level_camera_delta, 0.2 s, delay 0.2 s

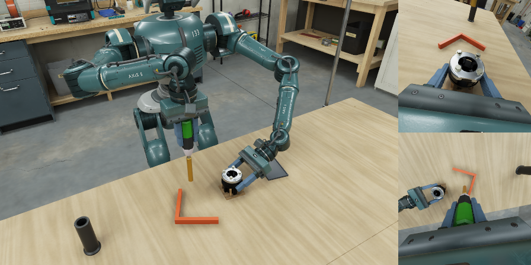R -53 442 630, 0 100 0, -90 0 -44, 31. L 80 674 711, -79 45 -40, -46 0 89, 69. Base. Camera 721, -3 56 83, 100 5 0

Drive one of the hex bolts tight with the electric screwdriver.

R590506540500500499479 L501503500500500499486
